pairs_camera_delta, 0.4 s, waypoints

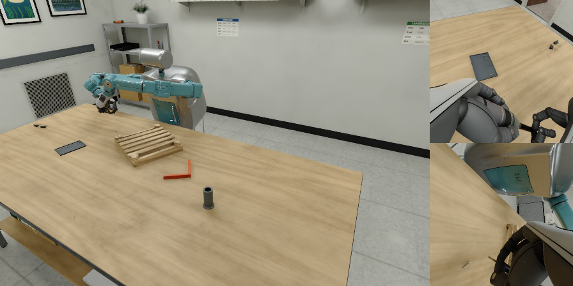R -676 -186 1686, 9 99 -8, 98 -7 18, 0, tips 18 39 105, 20 51 108, 7 45 63. L -659 -221 1582, -8 23 97, 61 -75 23, 25, tips 20 -27 123, 23 -68 125, 6 -67 124. Base. Camera 761, -2 -87 -49

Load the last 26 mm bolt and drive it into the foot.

R: position x=+0 y=-1 z=+0 rotation rx=+0.1 ry=+0.1 rz=+0.1 thumb thumb_x=+0 thumb_y=+4 thumb_z=-2 index index_x=+0 index_y=-3 index_z=-3 middle middle_x=+0 middle_y=+0 middle_z=+1 | L: position x=+0 y=-1 z=+0 rotation rx=-5.5 ry=+8.5 rz=+28.5 grip=-15 thumb thumb_x=+1 thumb_y=-31 thumb_z=-13 index index_x=-2 index_y=+16 index_z=-4 middle middle_x=+0 middle_y=+15 middle_z=-8
